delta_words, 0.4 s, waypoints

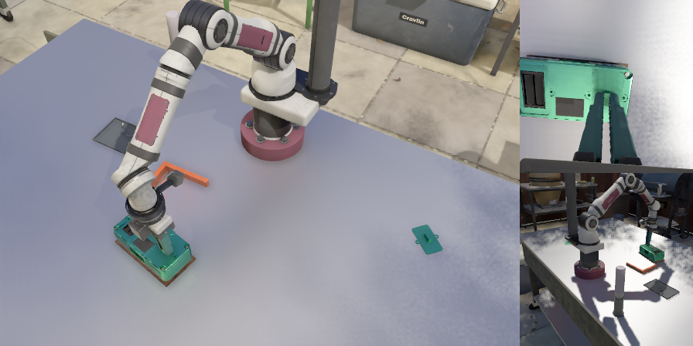R -206 863 517, 5 100 5, 76 -1 -65, 7. Camera 936, -1 77 64, 100 1 0

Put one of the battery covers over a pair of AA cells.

R down 1 tipaway 0 open 15
